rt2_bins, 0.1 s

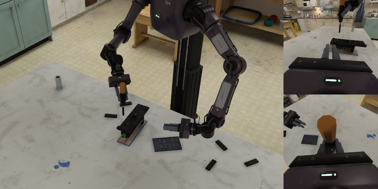R 517 140 259, 29 71 -65, 93 -37 0, 28. L 414 368 167, 63 -77 -10, -77 -63 -10, 10. Base. Camera 1302 1258 1332, -50 -62 -61, -78 62 1

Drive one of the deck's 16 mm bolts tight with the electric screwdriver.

0 127 135 122 127 128 135 255 128 128 128 128 128 128 232 128 128 128
